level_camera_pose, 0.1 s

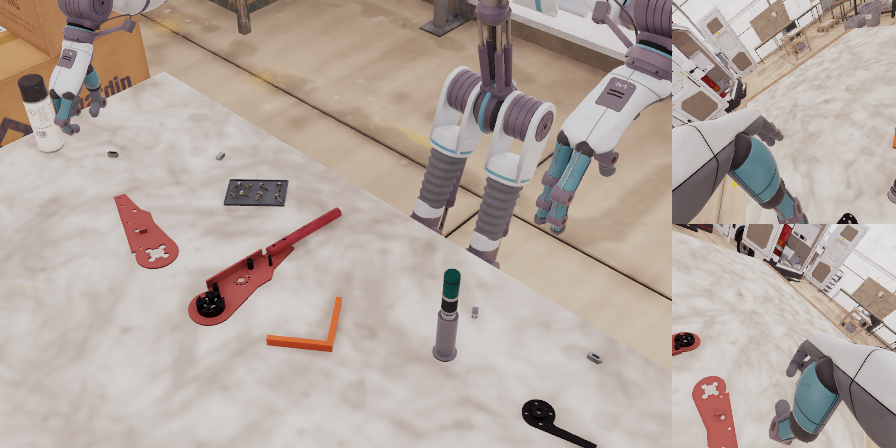R -551 916 1368, 0 100 -1, -39 -1 -92, 26, tips 24 26 133, 25 91 135, 9 54 93. L 303 656 800, 0 100 0, 71 0 71, 119, tips 21 13 152, 30 -130 154, 6 -130 154. Base. Camera 1970, -2 66 75, 100 3 0
R362729592500600499461499408026t500500500i500500500m500500500 L576664450500600500571500571119t500500500i500500500m500500500 B500500500

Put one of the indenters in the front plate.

R357737602500600499464499407026i499499500
